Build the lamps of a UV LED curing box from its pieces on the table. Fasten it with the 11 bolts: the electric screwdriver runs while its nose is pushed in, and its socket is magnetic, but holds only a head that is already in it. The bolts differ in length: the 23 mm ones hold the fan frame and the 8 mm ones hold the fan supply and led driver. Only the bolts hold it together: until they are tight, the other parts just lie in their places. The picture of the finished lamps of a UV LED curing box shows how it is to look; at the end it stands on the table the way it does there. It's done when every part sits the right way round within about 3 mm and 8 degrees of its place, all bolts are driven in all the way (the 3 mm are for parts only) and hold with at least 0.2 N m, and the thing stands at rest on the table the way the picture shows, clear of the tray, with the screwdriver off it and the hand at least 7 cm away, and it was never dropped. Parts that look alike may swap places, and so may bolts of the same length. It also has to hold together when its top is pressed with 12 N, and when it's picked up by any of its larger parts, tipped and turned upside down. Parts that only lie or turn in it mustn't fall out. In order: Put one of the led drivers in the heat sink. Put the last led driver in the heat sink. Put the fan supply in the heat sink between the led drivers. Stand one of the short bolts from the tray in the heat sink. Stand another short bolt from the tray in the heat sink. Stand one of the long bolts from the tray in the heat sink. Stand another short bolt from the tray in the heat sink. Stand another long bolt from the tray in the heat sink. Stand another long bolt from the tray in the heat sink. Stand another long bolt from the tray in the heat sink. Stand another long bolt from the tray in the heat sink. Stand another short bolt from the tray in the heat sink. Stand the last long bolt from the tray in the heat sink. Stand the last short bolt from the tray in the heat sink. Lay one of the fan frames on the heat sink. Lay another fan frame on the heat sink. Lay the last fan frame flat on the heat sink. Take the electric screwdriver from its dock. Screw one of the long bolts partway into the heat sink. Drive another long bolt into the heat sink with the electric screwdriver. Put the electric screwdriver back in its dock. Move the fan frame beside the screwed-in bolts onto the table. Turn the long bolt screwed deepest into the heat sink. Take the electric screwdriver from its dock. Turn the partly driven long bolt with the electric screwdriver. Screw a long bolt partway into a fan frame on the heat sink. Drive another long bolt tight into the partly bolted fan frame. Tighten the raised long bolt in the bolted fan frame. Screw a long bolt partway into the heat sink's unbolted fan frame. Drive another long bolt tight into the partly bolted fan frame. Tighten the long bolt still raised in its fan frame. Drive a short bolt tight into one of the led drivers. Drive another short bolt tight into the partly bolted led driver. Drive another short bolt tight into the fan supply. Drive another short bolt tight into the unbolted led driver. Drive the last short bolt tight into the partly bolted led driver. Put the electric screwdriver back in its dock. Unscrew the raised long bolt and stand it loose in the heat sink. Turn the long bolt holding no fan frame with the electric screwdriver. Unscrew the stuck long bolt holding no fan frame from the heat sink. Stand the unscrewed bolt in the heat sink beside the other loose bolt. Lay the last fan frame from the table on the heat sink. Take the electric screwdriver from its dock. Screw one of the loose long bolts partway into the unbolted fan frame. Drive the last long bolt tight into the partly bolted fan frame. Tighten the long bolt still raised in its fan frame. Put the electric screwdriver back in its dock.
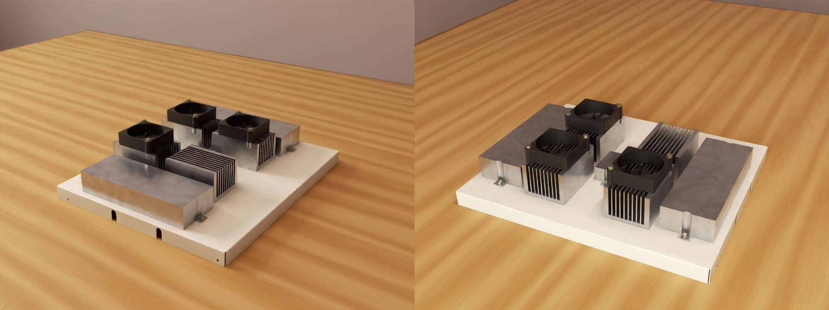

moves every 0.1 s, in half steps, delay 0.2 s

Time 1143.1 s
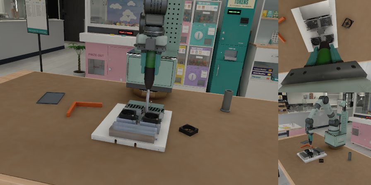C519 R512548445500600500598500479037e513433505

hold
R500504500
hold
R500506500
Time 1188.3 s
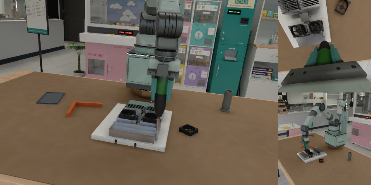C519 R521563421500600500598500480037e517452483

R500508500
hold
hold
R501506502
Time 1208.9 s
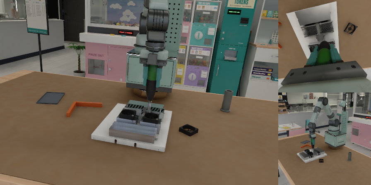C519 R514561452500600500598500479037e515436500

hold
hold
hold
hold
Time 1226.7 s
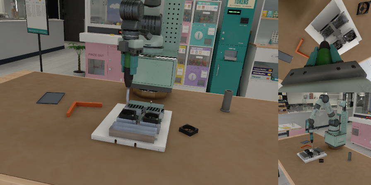C519 R492554467500600500574500433037e508429512

R496458529500478500500
R495468549500462500500
R496488565500448500500
R499508569500446500500
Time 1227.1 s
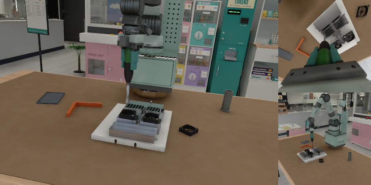C519 R492548471500600500581500441037e508425521

R498516562503452501500
R499520544503464501500
R501522526500480500500
R501520512500492500500
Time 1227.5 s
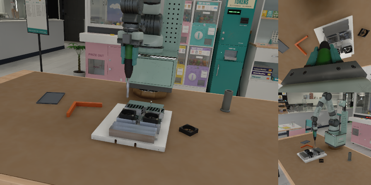C519 R491550484500600500596500473037e506423526

R499512503
R500506500
R500504500
R500504500
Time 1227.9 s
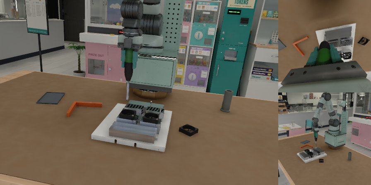C519 R491554487500600500598500479037e505424524

R500504500
hold
hold
R500498500
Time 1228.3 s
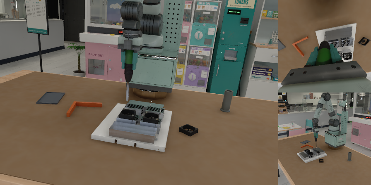C519 R491555487500600500598500479037e505424523

hold
hold
hold
hold
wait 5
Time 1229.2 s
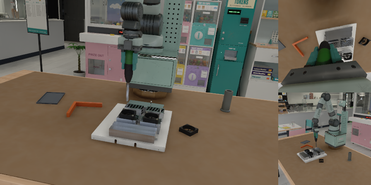C519 R491555487500600500598500479037e505424523

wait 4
R500502500
R502506499
R502508499
R502506499
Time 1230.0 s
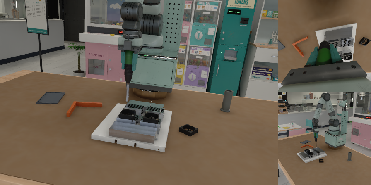C519 R491556487500600500598500479037e505425522

R500508500
R500508500
R500508500
R500508500
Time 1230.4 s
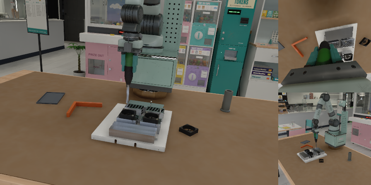C519 R492558487500600500598500479037e504426519

R500508500
R499508498
R499508498
R501508497
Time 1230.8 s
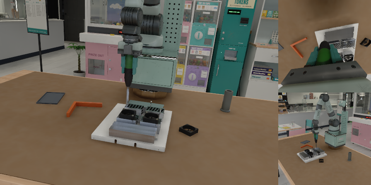C519 R491560486500600500598500479037e503427517

R502508499
R500498500
hold
hold
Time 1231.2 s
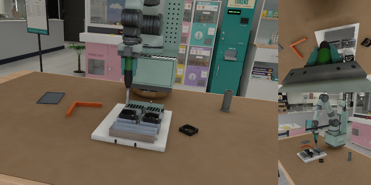C519 R491561486500600500598500479037e503427516

hold
hold
R500498500
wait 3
R500500500
R502500499
R503500501
R503498501
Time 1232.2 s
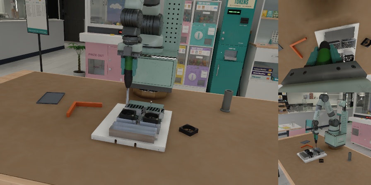C519 R491561486500600500598500479037e503427516

R503498501
R503500501
hold
R503498501
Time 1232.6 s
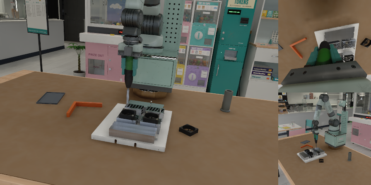C519 R492561486500600500598500479037e503427516

R502498499
R502500499
R500500500
R498500501
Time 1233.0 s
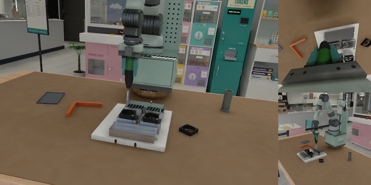C519 R492562486499600500598501479037e503427515

R497500499
hold
hold
R500500500
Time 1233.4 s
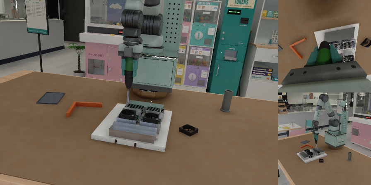C519 R492562486500600500598500479037e503428515

hold
hold
R500500500
hold
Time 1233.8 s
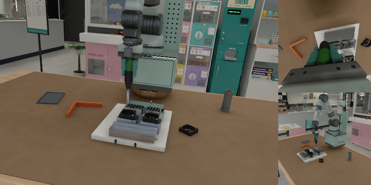C519 R492562486500600500598500479037e503428515

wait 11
R500502500
R500504500
R500506500
hold
hold
R500504500
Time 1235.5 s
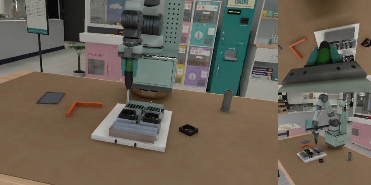C519 R492563486500600500598500479037e502428514

hold
R500506500
hold
hold
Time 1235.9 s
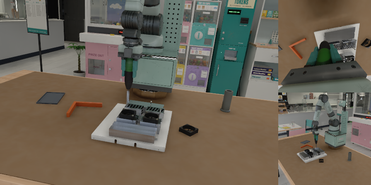C519 R492563486500600500598500479037e502428514

hold
hold
R500506500
hold
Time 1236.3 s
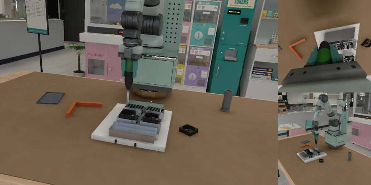C519 R492563486500600500598500479037e502428514

hold
hold
hold
R500506500
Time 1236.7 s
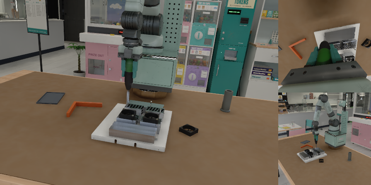C519 R492563486500600500598500479037e502428514

hold
hold
hold
hold
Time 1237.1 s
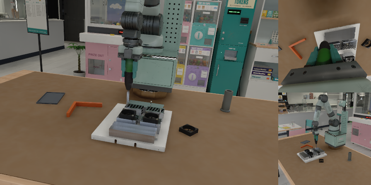C519 R492564486500600500598500479037e502429514

R500506500
hold
hold
hold
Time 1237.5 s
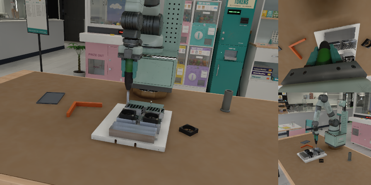C519 R492564486500600500598500479037e502429513

R500506500
hold
hold
hold
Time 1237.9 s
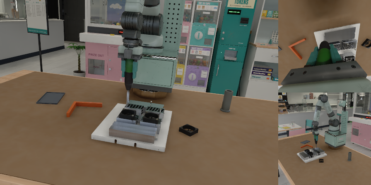C519 R492564486500600500598500479037e502429513

hold
R500506500
hold
hold
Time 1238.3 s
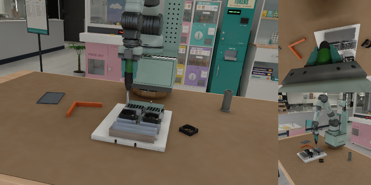C519 R492564486500600500598500480037e502429513

hold
hold
hold
hold
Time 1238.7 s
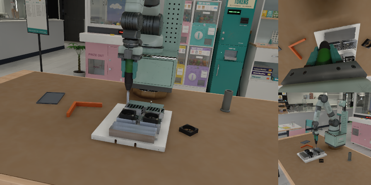C519 R492564486500600500598500479037e502429513

hold
hold
hold
hold
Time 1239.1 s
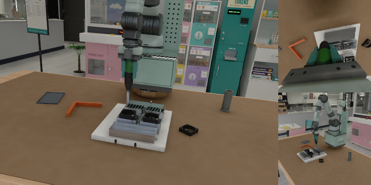C519 R492564486500600500598500479037e502429513

hold
hold
hold
hold
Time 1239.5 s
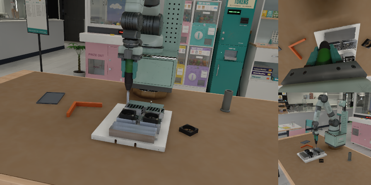C519 R492564486500600500598500479037e502429513

hold
hold
R500492500e491496508
R500476500
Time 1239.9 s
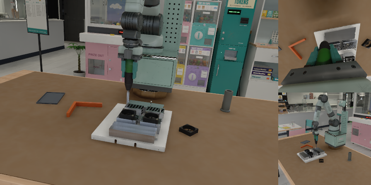C519 R492564486500600500598500479037e502429513

R500456500
R501438497
R501426480
R503426462
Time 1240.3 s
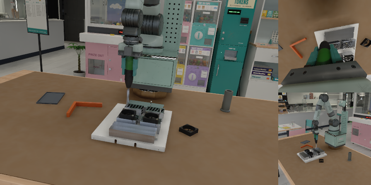C519 R492558486500600500598500479037e503425522

R504436449
R504450449
R503474459
R504496471
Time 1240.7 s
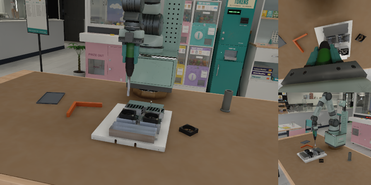C519 R493544479500600500598500479037e507422528

R503506483
R502506492
R499504498
R500506500
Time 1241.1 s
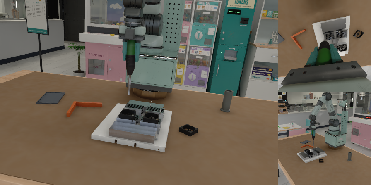C519 R493543473500600500598500479037e506423525

R498504501
R500504500
hold
hold
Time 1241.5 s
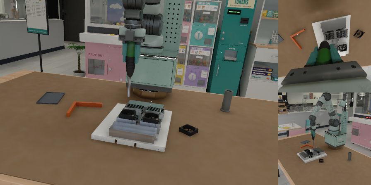C519 R493545473500600500598500479037e506424524

hold
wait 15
R500502500
R498510501
R498518501
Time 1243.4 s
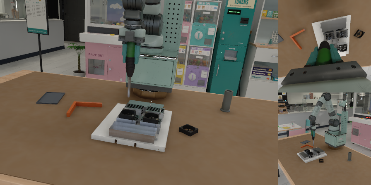C519 R493545473500600500598500479037e506424524

R500520500
R502520499
R502518499
R500516500
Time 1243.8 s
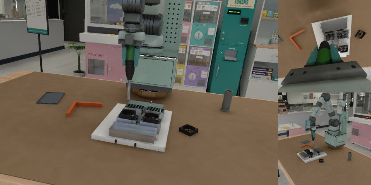C519 R493549473500600500598500479037e505425520

R500510500
R500506500
R500504500
R500504500
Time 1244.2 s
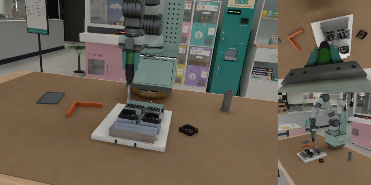C519 R493553473500600500598500479037e504426518

R500508500
R500510500
R500512500
R501510502
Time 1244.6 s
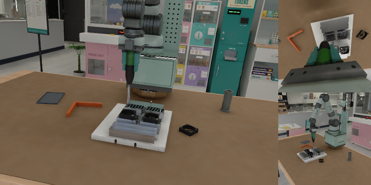C519 R493553473500600500598500479037e504427517

hold
hold
hold
hold
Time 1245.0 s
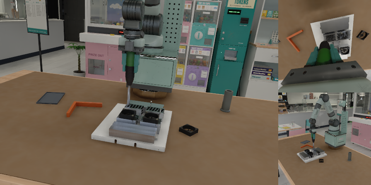C519 R493554473500600500598500479037e504427516

hold
hold
hold
hold
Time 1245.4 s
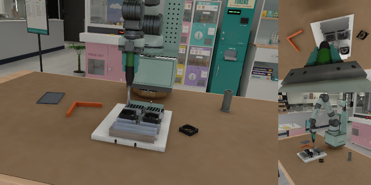C519 R493554473500600500598500479037e504427516

hold
hold
hold
hold
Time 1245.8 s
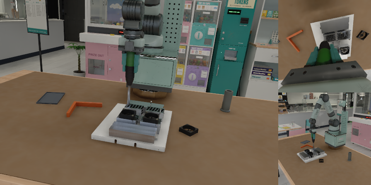C519 R493554473500600500598500479037e504427516

hold
hold
R500500500
R500484500
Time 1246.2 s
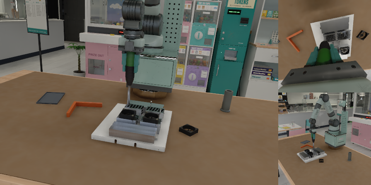C519 R493554473500600500598500479037e504427516

R507466500
R523452499
R547448497
R572456499
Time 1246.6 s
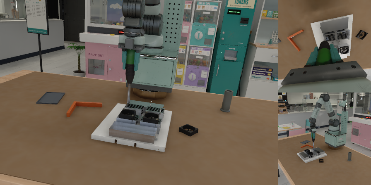C519 R494550473500600500598500479037e506425521

R592468500
R600482504
R601494509
R599506514
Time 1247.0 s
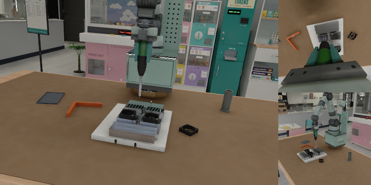C519 R510542473500600500598500479037e513422527

R589518517
R567534517
R543542514
R523540509
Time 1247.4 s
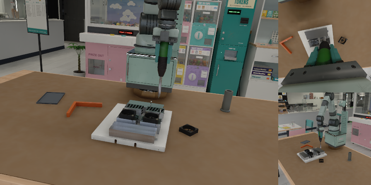C519 R529545476499600500598501479037e518423525

R508530504
R500518500
R498508501
R500504500
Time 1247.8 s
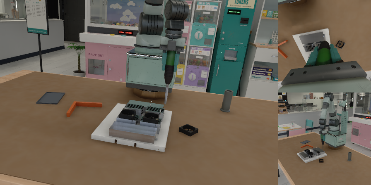C519 R533553478500600500598500479037e520425519

R500504500
R500504500
R498504501
hold
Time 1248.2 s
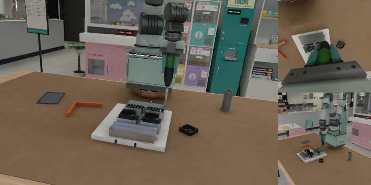C519 R533554477500600500598500479037e521426518

R500498500
hold
hold
hold
hold
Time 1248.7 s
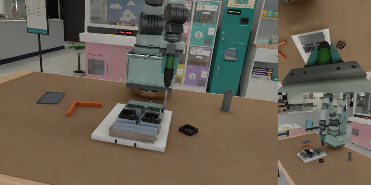C519 R533555478500600500598500479037e521426518

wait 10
R500498500
R500502500
R500506500
R500510500
R500510500
R500510500
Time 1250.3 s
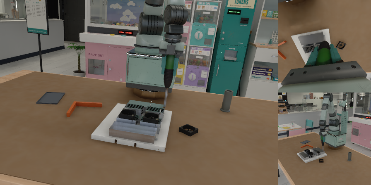C519 R533556478500600500598500479037e521427516

R501508502
R501508502
R500510500
R500510500
